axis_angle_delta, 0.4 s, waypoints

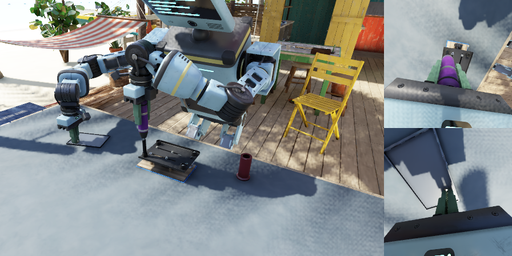R 536 -357 16, 1 -5 -100, 97 22 0, 3. L 526 -5 201, 0 -3 -100, -100 0 0, 33. Base. Camera 1107 476 566, -78 -40 -47, -47 88 4

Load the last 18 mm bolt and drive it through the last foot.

right position: 0.0 0.0 -0.1; gripper: 0.0
left position: 0.0 0.0 -0.5; rotation: -0.86 0.49 -0.14 0.2; gripper: 0.0
base: 0.0 -0.1 0.0
